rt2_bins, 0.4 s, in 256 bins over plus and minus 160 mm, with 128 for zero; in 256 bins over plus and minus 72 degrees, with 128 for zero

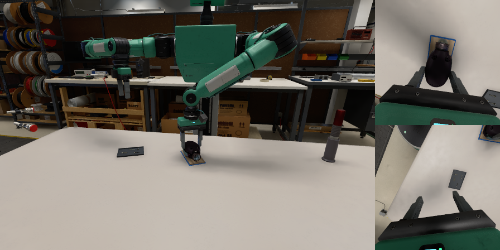R 433 -343 1002, 1 0 -100, 71 71 1, 78. L 517 -13 811, 0 0 -100, 45 -89 0, 64. Base. Camera 1291 103 1170, -93 -16 -33, -17 99 0

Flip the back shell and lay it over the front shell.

0 128 128 128 128 128 128 75 129 129 127 128 128 128 130 128 128 128
